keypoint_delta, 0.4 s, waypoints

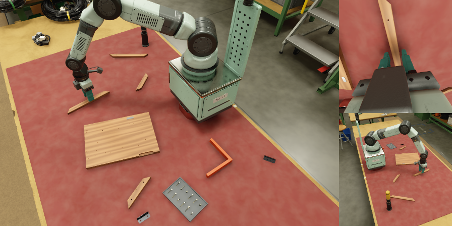R -416 893 888, 0 100 0, -64 0 77, 35. Camera 1690, -1 76 65, 100 1 0

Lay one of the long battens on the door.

R499519498498501501498501501
